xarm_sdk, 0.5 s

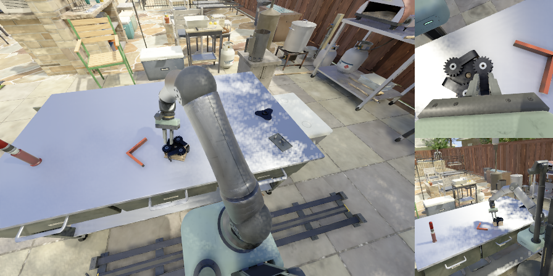R 470 230 78, -51 19 -84, 36 93 -1, 20. Base. Head -13 52. Camera 6 133 651, 60 -14 -78, -23 -97 0
arm.set_servo_cartesian([469.8, 229.5, 78.1, -179.4, -32.9, 158.4])
arm.set_gripper_position(157)
base.move(0.0, 0.0, 0.0)
head.move(-13.4, 51.7)

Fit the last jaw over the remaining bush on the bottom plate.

arm.set_servo_cartesian([469.5, 228.2, 77.1, -179.5, -32.8, 158.4])
arm.set_gripper_position(273)
base.move(0.0, 0.2, 0.0)
